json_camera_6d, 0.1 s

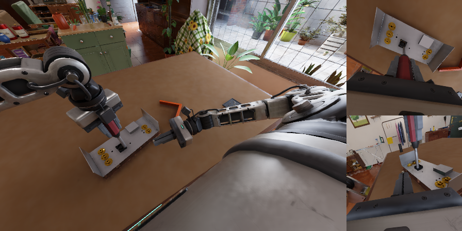R -61 96 428, -91 37 -16, -39 -71 59, 2. L -196 46 375, 0 65 76, 54 -64 54, 28. Base. Head -33 50. Camera 483, 0 -64 -77
{"right": {"position": [-0.061, 0.096, 0.428], "rotation": [-0.105, -0.604, -0.790, -0.391, -0.705, 0.591], "gripper": 0.002}, "left": {"position": [-0.196, 0.046, 0.375], "rotation": [-0.840, -0.414, 0.350, 0.542, -0.642, 0.542], "gripper": 0.028}, "base": [0.000, 0.000, 0.000], "head": [-0.578, 0.872]}

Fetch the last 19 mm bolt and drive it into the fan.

{"right": {"position": [-0.061, 0.096, 0.428], "rotation": [-0.105, -0.604, -0.790, -0.391, -0.706, 0.591], "gripper": 0.000}, "left": {"position": [-0.191, 0.034, 0.361], "rotation": [-0.816, -0.445, 0.369, 0.578, -0.628, 0.521], "gripper": 0.000}, "base": [0.000, 0.000, 0.000], "head": [-0.575, 0.870]}
